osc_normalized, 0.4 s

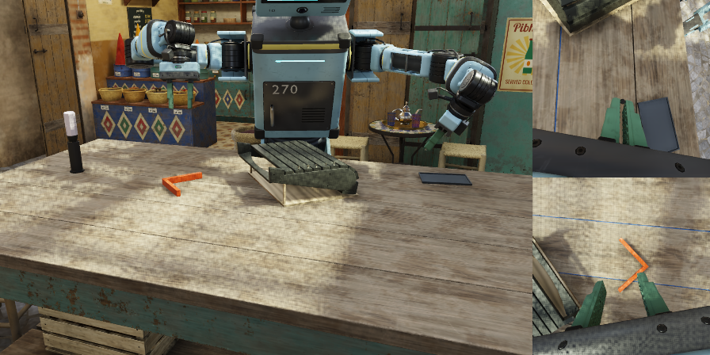R 485 -371 255, 26 0 -97, 0 -100 0, 44. L 559 355 147, -38 -39 -84, -84 52 14, 6. Base. Camera 1900 -98 498, -95 -1 -32, -1 100 -1

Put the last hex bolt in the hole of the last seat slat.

[0.000, 0.000, 0.000, 0.000, 0.000, 0.000, 0.19, 0.034, -0.030, 0.024, -0.057, -0.074, -0.185, 1.00, 0.000, 0.000, 0.000]
